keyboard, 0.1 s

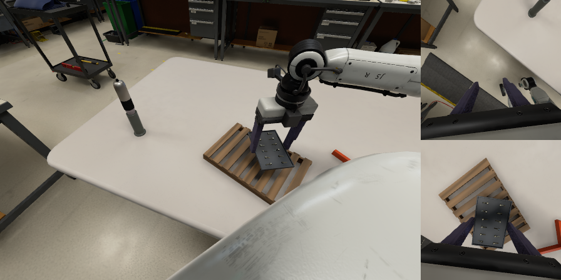R 182 400 334, 0 100 0, 99 0 12, 96. L -432 239 124, 0 100 0, 91 0 41, 70. Base. Head -32 48. Camera 508, 0 74 67, 100 0 0

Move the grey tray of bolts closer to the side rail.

R> d1 s1 x10 L> w1 B 0 0 -3.7
